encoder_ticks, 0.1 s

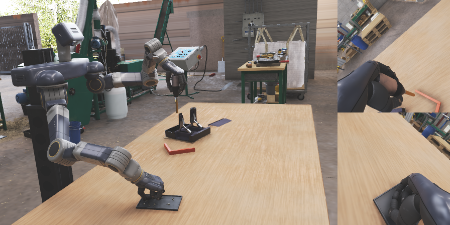R joints 52 58 -42 43 71 -80 -56, 568 -422 -3, -10 16 -98, 84 54 0, 0, tips 18 40 104, 19 54 106, 7 45 63, -10 43 56, -22 42 51. L joints 19 95 -55 80 60 -99 40, 568 64 321, 0 1 -100, -98 18 0, 27, tips 16 -26 124, 23 -69 125, 7 -68 124, -10 -43 56, -21 -42 51. Torso joints 483. Base. Camera 914 -1441 580, -24 94 -23, 97 23 -6
2636,2707,1574,2532,2857,1135,1407,0,18,40,104,19,54,106,7,45,63,-10,43,56,-22,42,51,2266,3126,1422,2955,2731,919,2504,27,16,-26,124,23,-69,125,7,-68,124,-10,-43,56,-21,-42,51,483,0,0,2048

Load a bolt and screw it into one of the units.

2638,2707,1574,2538,2856,1129,1412,0,18,42,104,19,53,105,7,45,64,-10,43,58,-21,41,52,2266,3127,1424,2956,2732,918,2504,13,17,-44,119,22,-61,124,6,-61,121,-10,-43,56,-21,-41,52,483,0,0,2048
